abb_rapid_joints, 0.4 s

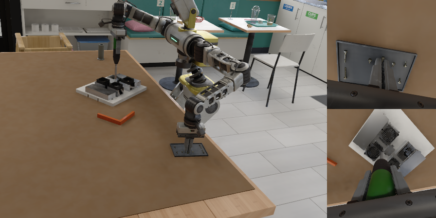R joints 110 15 -88 86 -72 98 -108, 430 -16 254, 1 0 -100, 0 -100 0, 37. L joints 83 98 -101 83 -87 72 60, 285 610 15, 0 0 -100, 97 -25 0, 3. Torso joints 320. Base. Camera 946 1704 818, -39 -81 -44, -92 38 11
T_ROB_R: MoveAbsJ [109.9,15.2,-87.7,85.9,-71.6,98.3,-107.5], vmax, fine, tool0;
T_ROB_R: g_MoveTo 37.4;
T_ROB_L: MoveAbsJ [82.8,98.1,-101.4,83.5,-86.7,71.8,60.3], vmax, fine, tool0;
T_ROB_L: g_MoveTo 2.5;
Set_torso [319.8];
Set_base [0.0,0.0,0.0];

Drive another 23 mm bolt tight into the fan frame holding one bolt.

T_ROB_R: MoveAbsJ [109.6,15.3,-87.9,86.3,-71.9,98.0,-107.4], vmax, fine, tool0;
T_ROB_R: g_MoveTo 0.1;
T_ROB_L: g_MoveTo 5.6;
Set_base [-0.1,0.0,0.0];
